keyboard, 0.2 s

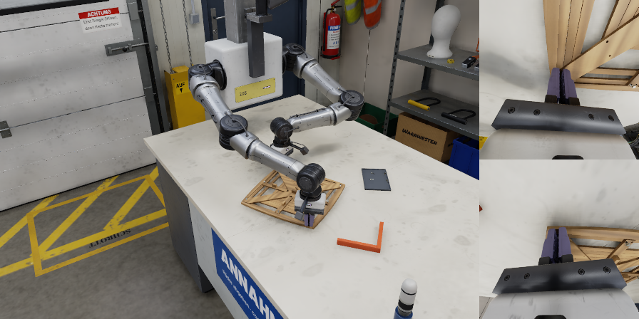R 183 870 1050, 0 100 1, -96 0 29, 5. L 123 871 1412, 0 100 0, -65 0 -76, 5. Base. Camera 896, -3 51 86, 100 6 0

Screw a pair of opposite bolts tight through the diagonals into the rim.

R> a1 f7 x4 L> f6 w1 x4
